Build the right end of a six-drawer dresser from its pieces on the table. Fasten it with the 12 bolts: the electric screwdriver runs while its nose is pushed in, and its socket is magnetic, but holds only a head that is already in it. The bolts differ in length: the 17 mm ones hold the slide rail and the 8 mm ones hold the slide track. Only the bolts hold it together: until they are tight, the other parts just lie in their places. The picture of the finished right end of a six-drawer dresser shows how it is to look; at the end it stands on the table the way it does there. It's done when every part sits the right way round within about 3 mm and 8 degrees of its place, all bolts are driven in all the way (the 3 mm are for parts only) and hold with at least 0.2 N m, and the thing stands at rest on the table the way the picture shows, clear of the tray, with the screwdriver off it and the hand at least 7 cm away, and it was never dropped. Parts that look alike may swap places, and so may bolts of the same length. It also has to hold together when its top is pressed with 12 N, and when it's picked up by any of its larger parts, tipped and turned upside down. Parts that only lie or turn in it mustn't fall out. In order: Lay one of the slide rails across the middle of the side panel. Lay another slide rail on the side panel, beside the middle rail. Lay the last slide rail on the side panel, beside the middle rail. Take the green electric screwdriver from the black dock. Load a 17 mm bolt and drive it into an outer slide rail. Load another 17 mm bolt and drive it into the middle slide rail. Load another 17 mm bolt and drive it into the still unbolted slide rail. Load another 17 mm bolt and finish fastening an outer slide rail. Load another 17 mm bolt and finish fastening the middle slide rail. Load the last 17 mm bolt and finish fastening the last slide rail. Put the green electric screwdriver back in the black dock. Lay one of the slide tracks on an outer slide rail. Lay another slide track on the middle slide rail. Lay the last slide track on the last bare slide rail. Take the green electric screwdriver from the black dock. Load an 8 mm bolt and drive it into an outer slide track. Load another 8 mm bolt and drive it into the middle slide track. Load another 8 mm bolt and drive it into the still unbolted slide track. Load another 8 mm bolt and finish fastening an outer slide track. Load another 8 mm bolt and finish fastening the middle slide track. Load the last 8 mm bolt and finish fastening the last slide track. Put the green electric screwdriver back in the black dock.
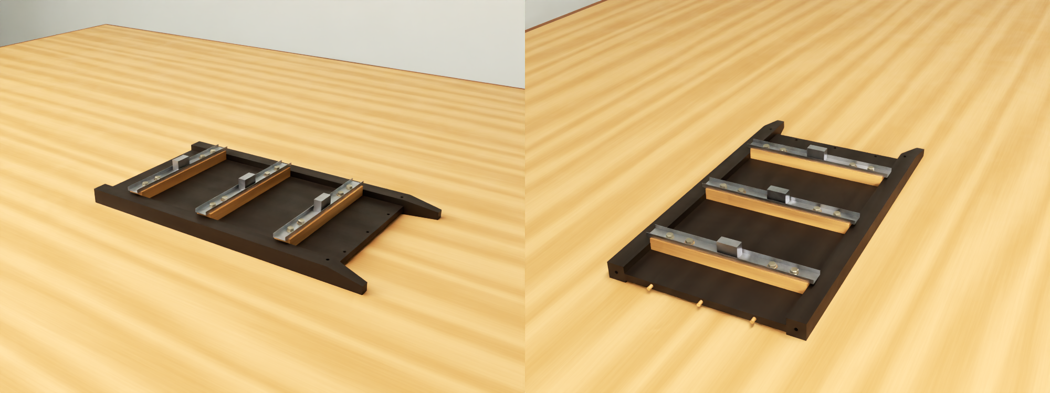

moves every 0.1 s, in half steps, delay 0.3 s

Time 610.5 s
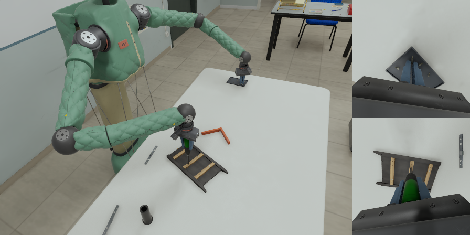C541 R497715439500600499412500547031e374659409 L610751634499600500400499494006e530651722

hold
hold
hold
hold
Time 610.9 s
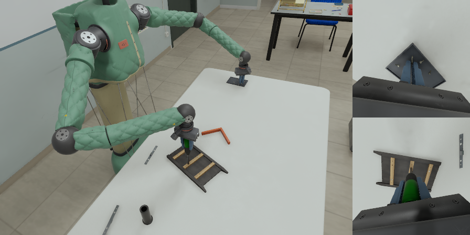C541 R497715439500600499412500547031e374659409 L610752636499600500400499494011e529651723

hold
hold
R497506500
hold
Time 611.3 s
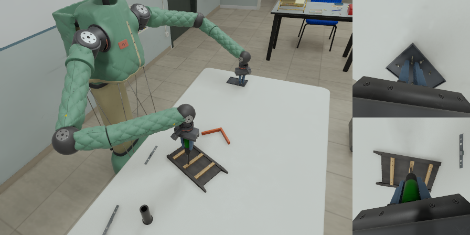C541 R497715439500600499412500547031e374659409 L610752636499600500400499494012e529651723

Le466594491
R497508500
L495502504500498500500
L496500505
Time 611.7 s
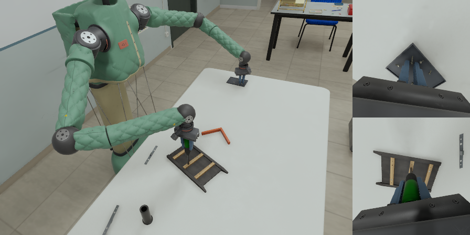C541 R497716439500600499412500547031e374659409 L610751636500600501400500494012e529651723

hold
hold
hold
hold
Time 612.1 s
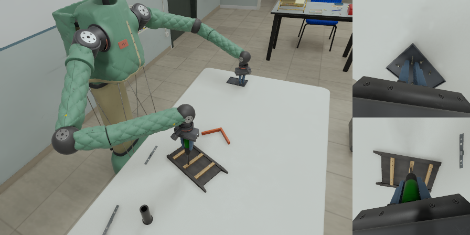C541 R497716439500600499412500547031e374659409 L610751636500600500400500493012e524662723

R497506500
hold
hold
hold
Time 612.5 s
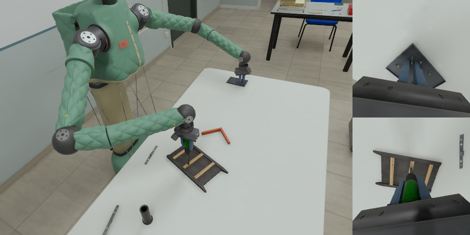C541 R497716439499600499411500546031e374659409 L610752636500600500400500493012e524662723

R497508500
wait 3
L497492500
L497486500500500500497
L498480497500498500507
L500476493500496500500
L500476483500490500500
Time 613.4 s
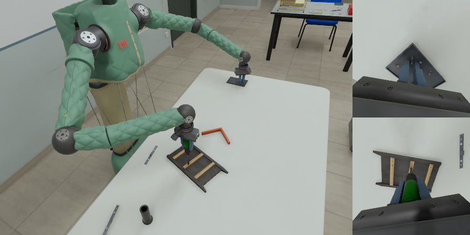C541 R497716439500600499412500547031e374659409 L610751636500600500400500493012e524662723

L501478472500484500500
L502484469500484500500
L504486475500486500500
L502490486500492500500
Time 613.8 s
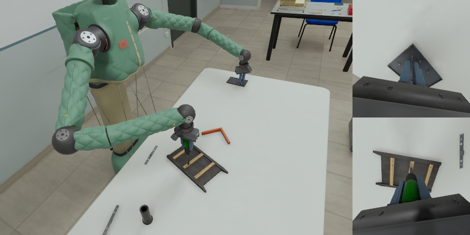C541 R497716439500600499412500547031e374659409 L610748634499600500401499490009e525661723

hold
R496506501
hold
hold
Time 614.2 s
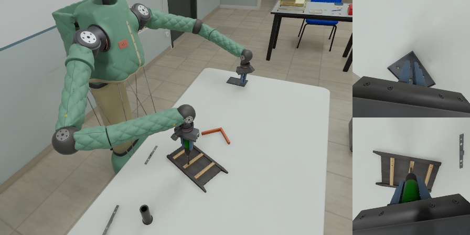C541 R497716439499600500411500547031e374659409 L611745629499600500402499480009e526662720

R497508500
hold
hold
hold
hold
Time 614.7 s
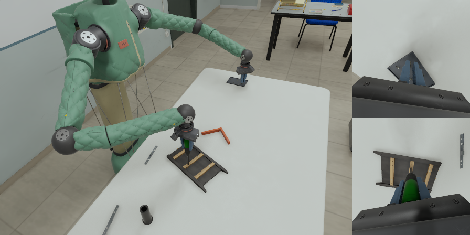C541 R497716439500600499412500547031e374659409 L611745629499600500402499480009e526662720

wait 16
L497498500500498500500
L497506502499496498500
L496514505
L496516508502498499500
R497506500 L496514505502498499500
L497512502
R497508500 L498508501
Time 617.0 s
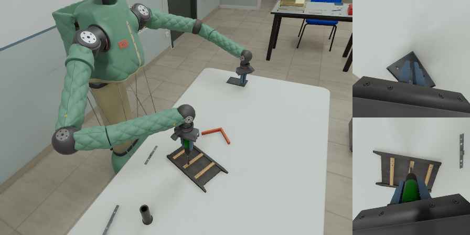C541 R497716439500600499412500547031e374659409 L611747630500600499402500478009e526663720

L497506500
L497504500
L497502500
hold
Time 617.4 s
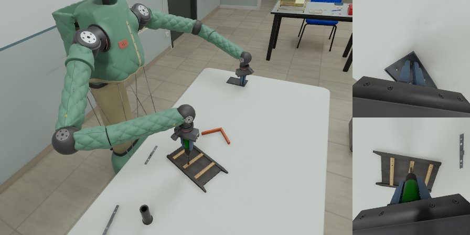C541 R497716439500600499412500547031e374659409 L610751631500600500403500478009e526664720

hold
hold
Le495528486
hold
hold
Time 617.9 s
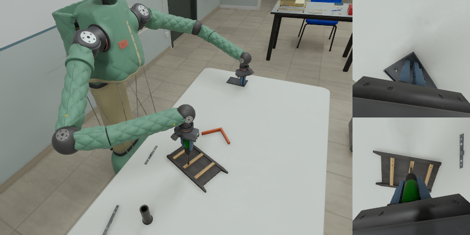C541 R497716439500600499412500547031e374659409 L610752631500600500403500477009e526664720

hold
hold
hold
hold
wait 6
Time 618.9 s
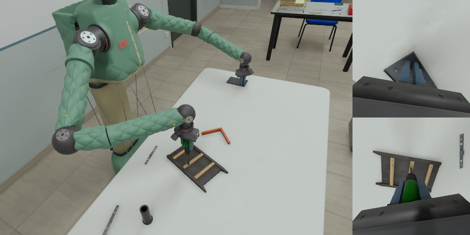C541 R497716439500600499412500547031e374659409 L610752631500600500403500477009e524667719

hold
hold
hold
hold
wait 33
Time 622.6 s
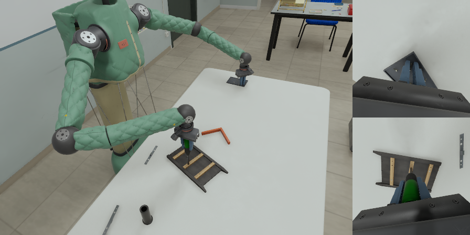C541 R497716439500600499412500547031e374659409 L610752631500600500403500477009e524667719

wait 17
L499498498500500500491
hold
hold
hold
L497496500
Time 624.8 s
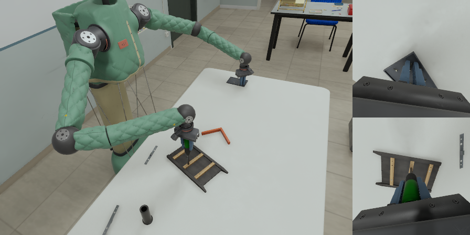C541 R497716439500600499412500547031e374659409 L610752631500600500403500477009e524667719

R497502500 L498488501
R497494500 L498474501
R493494498502500496500 L496456498500498500500
R487498492506500491500 L491444494498496501500
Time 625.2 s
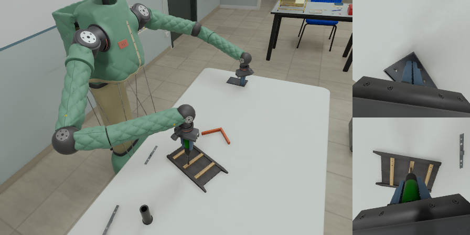C541 R497716439500600499412500547031e374659409 L610752631500600500403500478002e524667719

R479500485511500484500 L479450471495490506500
R474500482516500481500 L464466445492480513500
R472502479517500480500 L449480418490472520500
R472502479517500480500 L443486413491466524500
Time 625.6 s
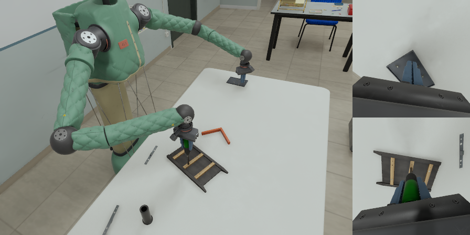C541 R496715439502600502412501547031e371658409 L610744630500600500403500476002e524664721

R473504480516500481500 L439494408490464527500
R474506482513500483500 L438496406491464529500e516540444
R479504485507500490500 L438496409493464530500
R486500491502500496500 L439492411493466530500
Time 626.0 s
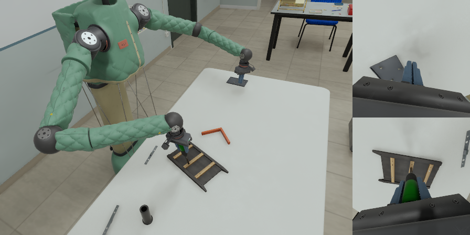C541 R492716435518597515412509547031e356655408 L601740616488599492410486459002e526668716

R492488496500500500500 L439492411495466531500
R496472498 L435494409497466532500
R502452503498500501500 L436496406498468534500
R506438508498500501500 L438496406499468536500
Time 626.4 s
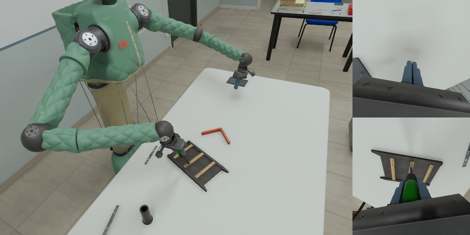C541 R488717432528593523414514548031e347651408 L588739597471594482428466439002e528676707

R520438530495500504500 L443492406501468534500e508540430
R535446554493500508500 L445488406503470535500
R547458577493500510500 L443484410503472535500
R551464589493500510500 L437484408505472536500
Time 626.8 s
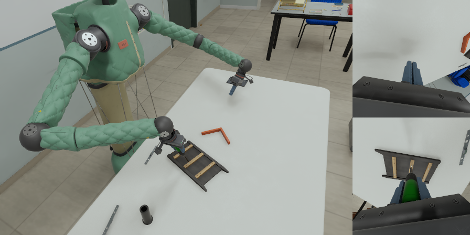C541 R488709432527594522413513548031e347649408 L576738577454585472454451426002e528685696

R551468592490500510500 L434486407506474538500
R552466594490500510500e620530511 L433486403507474540500
R551468592491500512500 L439490404509476538500
R551466592491500512500 L441492404509478538500
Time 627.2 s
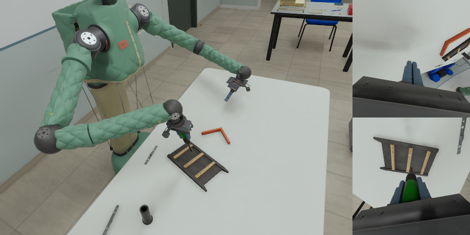C541 R497701445520596517413510548031e362654408 L564736557441572464484446417002e528692684

R548468589491500512500 L442494408510480540500
R549464593491500512500 L439492408511480542500e485536419
R548466592490500510500 L441490410511482542500
R547466590490500510500e625490534 L439490408511484542500
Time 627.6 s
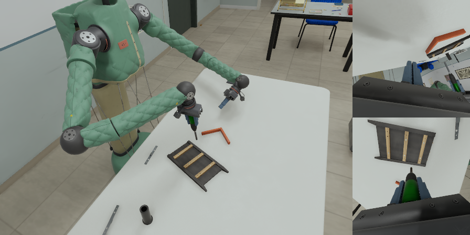C541 R507695464513599510412506547031e385659410 L551734536430556457514451414002e525701670

R542474581492500509500e612466527 L439492411514486542500
R537480567493500508500e594456520 L441490414514488542500
R522494543496500505500e561466512 L441488414514490542500
R510504520e529476506 L440488412514490542500
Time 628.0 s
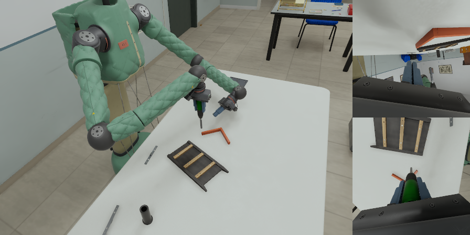C541 R518689482504600503412502547031e410660416 L539733517421537451538467413002e521709655

R500506503500500500500 L450488425512494533500
L461490444509496526500
L479492471506498515500
L491496492
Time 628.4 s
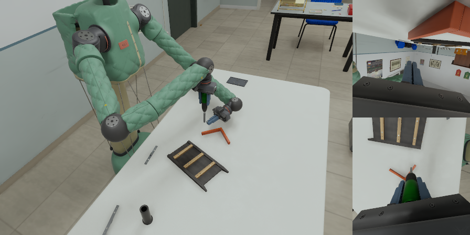C541 R523688492500600500412500547031e423652418 L527731498416517448551490414002e515715639

L500496503
hold
hold
hold
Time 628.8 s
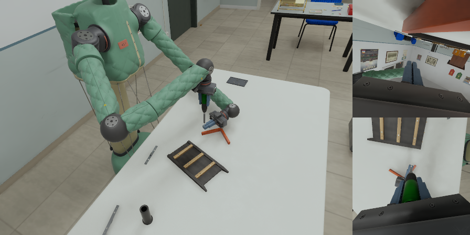C541 R523689491500600500412500547031e423652418 L522730490415509447553501415002e512717633

hold
hold
hold
hold
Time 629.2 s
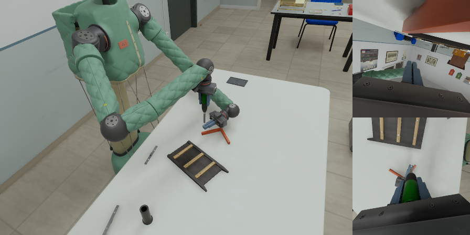C541 R523689491500600500412500547031e422652418 L522730490415509447553501415002e512717633

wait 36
R497496502
R496504501
R494512499
R494514499
R496512501
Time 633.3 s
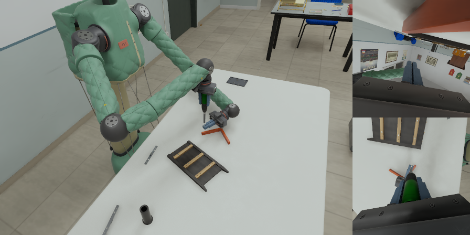C541 R523689491500600500412500547031e422652418 L522730490415509447553501415002e512717633

R498508501
R500506503
R500504503
R500504503
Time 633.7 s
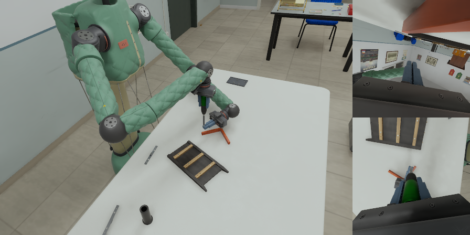C541 R522692491500600500412500547031e421654418 L522730490415509447553501415002e512717633

R500504503
R500506503
R501508504
R501508504
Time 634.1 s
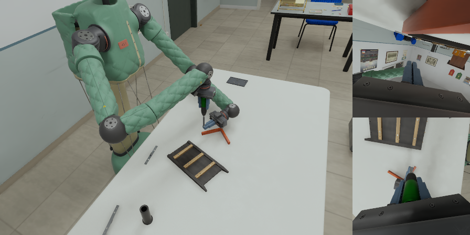C541 R522694491500600500412500547031e420654418 L522730490415509447553501415002e512717633

hold
hold
R500498503
R500492503
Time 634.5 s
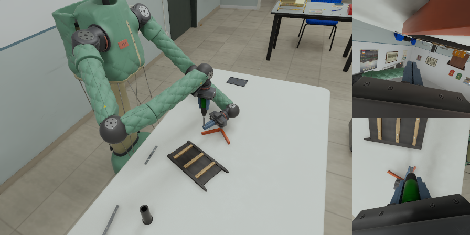C541 R523695491500600500412500547031e421655418 L522731490415510448553501415001e512717633

hold
hold
hold
hold
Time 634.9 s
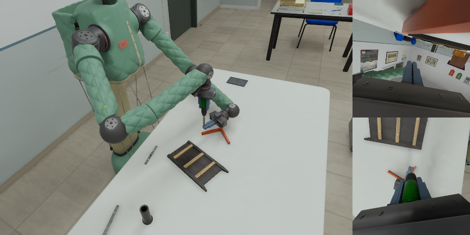C541 R523695491500600500412500547031e421655418 L522730490415510448553501415002e512716633

Re503546518
hold
hold
hold
hold
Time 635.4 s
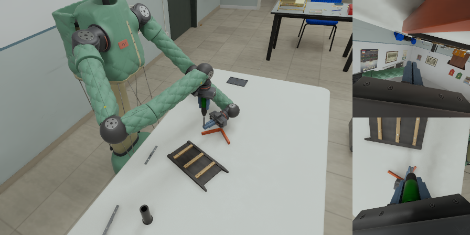C541 R523694491500600500412500547031e421658419 L522730490415509448553501415002e512717633

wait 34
L500496503498500501514
L500496503498500501512
hold
hold
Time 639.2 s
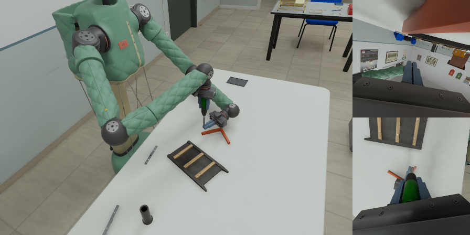C541 R523695491500600500412500547031e421660420 L522730490415509447553501415002e512717633

hold
L506496508
R497494500 L518494514
R494496482 L529492523504500495500
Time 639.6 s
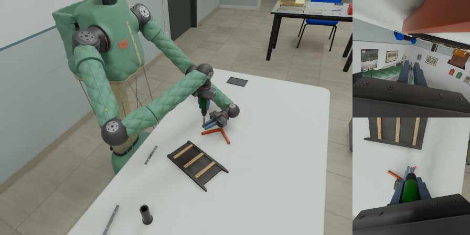C541 R523695491500600500412500547031e420660420 L522730490415509447553501415014e512717633

R489498458 L538490531506500488500
R482502429 L540492545516500471500
R478502407 L539496556527500455500
R480504398 L538494561534500442500
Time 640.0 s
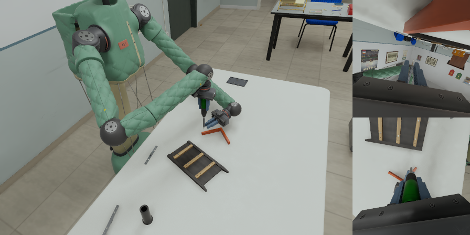C541 R522695488500600500412500547031e419660420 L526729493416511448553501415014e513716634

R484504395 L540492565536500438500e578414555
R486506396 L540490565536500438500
R483506393 L543490568538500437500
R477506395 L543488568540500436500
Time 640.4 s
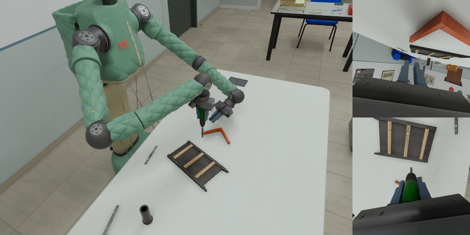C541 R518697469500600500412500547031e407657414 L534729504426548453553500415014e525705646

R476504396 L546484568540500436500
R477504398e464482489 L542480563538502440500
R479504394 L542478564538502440500
R482510409 L534480557532500449500
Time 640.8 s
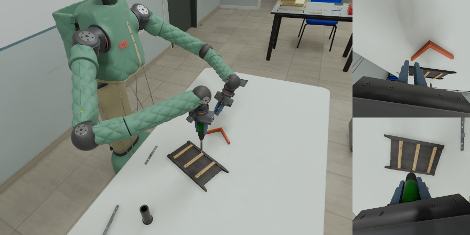C541 R515699446500600500412500547031e395654410 L543727517456585472553499415014e538687656

R488520430 L525484544524500462500
R496526461 L513490525515500479500
R500530487
R501524502
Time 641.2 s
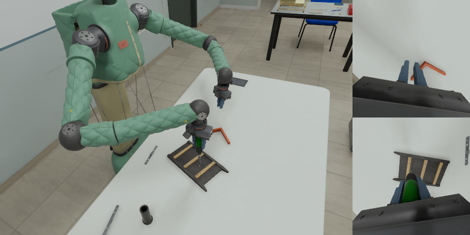C541 R511702425500600500412500547031e385650407 L551724529494600495553499415014e546673659

R499512506
hold
R498496504
hold
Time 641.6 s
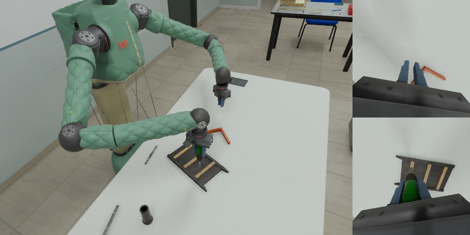C541 R511708422500600500412500547031e384652408 L552723531500600499552500415014e547671658

hold
hold
hold
hold
hold
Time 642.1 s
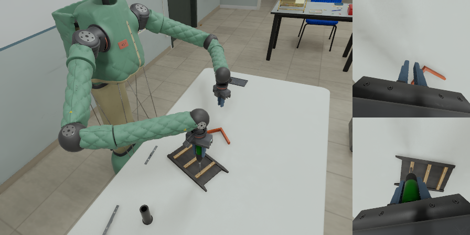C541 R511709422500600500412500547031e384652408 L552723531499600499552500415014e547671658

hold
hold
hold
hold
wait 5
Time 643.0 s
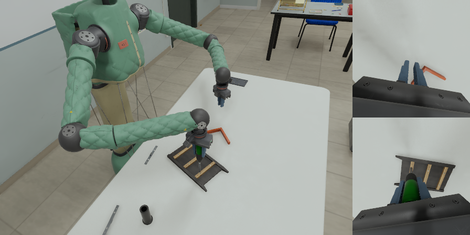C541 R511709422500600500412500547031e384652408 L552723531499600499552500415014e547671658

hold
hold
hold
hold
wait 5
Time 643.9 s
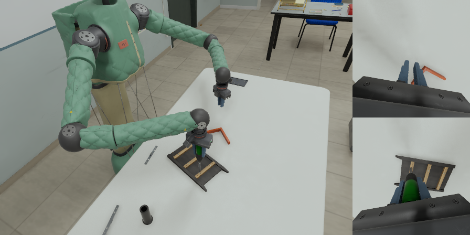C541 R511709422500600500412500547031e384652408 L552723531499600499552500415014e547671658

hold
hold
hold
hold
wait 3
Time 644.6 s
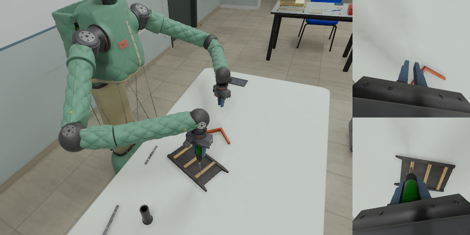C541 R511709422500600500412500547031e384652408 L552723531499600499552500415014e547671658

hold
hold
hold
hold
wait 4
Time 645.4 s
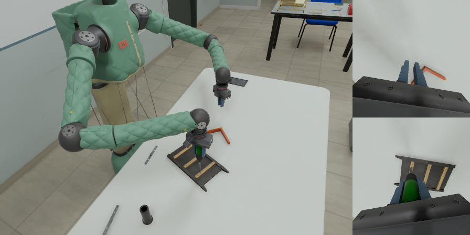C541 R511709422500600500412500547031e384652408 L552723531499600499552500415014e547671658

hold
hold
hold
hold
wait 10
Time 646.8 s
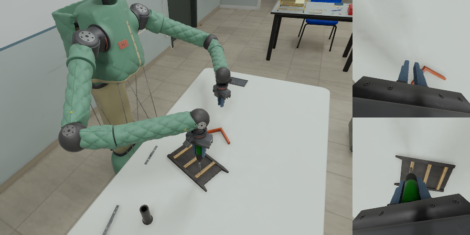C541 R511709422500600500412500547031e384652408 L552723531499600499552500415014e547671658

hold
hold
hold
hold
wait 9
